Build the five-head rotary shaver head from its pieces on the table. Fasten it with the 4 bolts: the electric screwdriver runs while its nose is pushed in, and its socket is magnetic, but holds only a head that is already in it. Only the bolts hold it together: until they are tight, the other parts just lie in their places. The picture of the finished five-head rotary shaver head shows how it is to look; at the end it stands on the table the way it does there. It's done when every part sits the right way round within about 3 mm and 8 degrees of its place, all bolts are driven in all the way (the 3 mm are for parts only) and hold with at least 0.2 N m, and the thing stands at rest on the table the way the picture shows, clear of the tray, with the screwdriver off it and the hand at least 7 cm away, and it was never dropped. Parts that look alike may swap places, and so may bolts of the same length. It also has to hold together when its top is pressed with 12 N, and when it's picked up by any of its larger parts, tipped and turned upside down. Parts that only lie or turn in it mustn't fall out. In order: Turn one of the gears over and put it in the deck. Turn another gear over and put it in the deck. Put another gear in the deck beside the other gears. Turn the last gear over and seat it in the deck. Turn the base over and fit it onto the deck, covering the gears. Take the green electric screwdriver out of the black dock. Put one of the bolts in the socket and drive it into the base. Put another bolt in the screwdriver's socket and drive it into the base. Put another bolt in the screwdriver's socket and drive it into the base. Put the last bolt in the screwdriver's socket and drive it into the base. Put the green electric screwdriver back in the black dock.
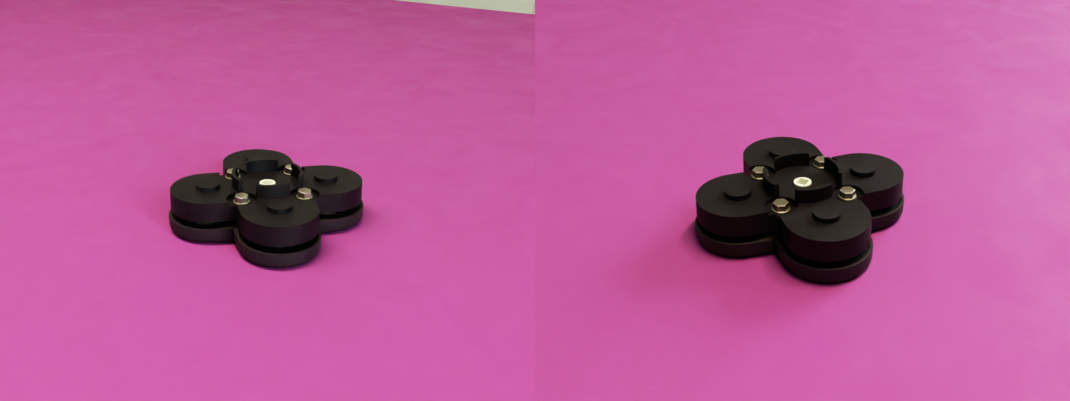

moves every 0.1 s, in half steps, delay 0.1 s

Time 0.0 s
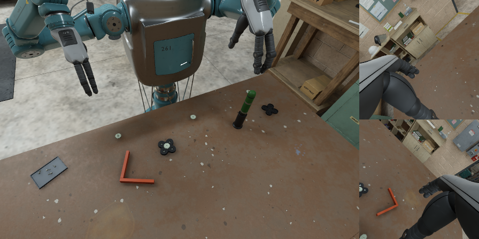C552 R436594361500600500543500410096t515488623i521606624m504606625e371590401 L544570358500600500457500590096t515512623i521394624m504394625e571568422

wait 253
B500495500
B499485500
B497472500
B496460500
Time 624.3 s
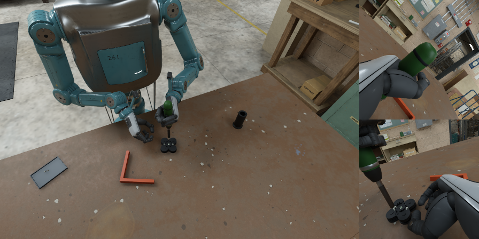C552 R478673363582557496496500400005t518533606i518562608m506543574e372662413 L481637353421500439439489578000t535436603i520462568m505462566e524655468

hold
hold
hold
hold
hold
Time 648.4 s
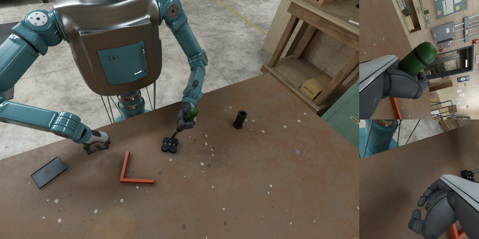C552 R420677344477594474572534560002t518534607i518560608m506543574e349610355 L499638353428467439449466579000t535436602i520462567m506462566e530652472

R474498494499468520500
R475498496501468519500e516488488
R472500495503466518500 Li501492491e498502501
R473498492503466518500t500501499i500498499
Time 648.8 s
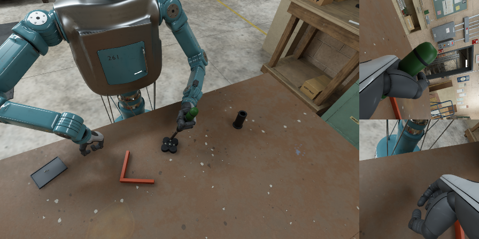C552 R414676342472590468550543575002t518535607i518560608m506543574e352608352 L499638353428467439449466579000t535436602i520462567m506462566e530653472

R473498492504468519500t500503498i501496498m500500498
R471498494505468518500t500504498i501496498m500500497 Lm500491492
R470496492507468517500t500499501i500501501m500501501
R468496489508468519500m500500502
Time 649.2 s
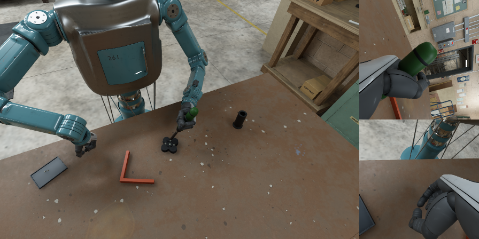C552 R408676340469587463524545586000t518537605i519556606m506543572e354607351 L499638353428467439449466579000t535436602i520462567m506462566e530653472

R469496487511468519500
R469496487513468518500m500500501
R468496486513468518500t499500500
R465496485514470517500
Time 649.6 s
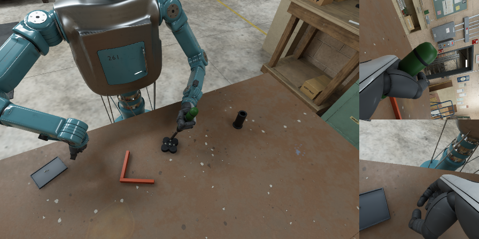C552 R401675338467586462496539592001t518535607i519559608m506543574e357606350 L499638353428467439449466579000t535436602i520462567m505462566e530653472

R462496485517472517500i500499500
R461494483520472515500
R460492484522472514500e505478494
R456492482525474512500t501501500e506466491
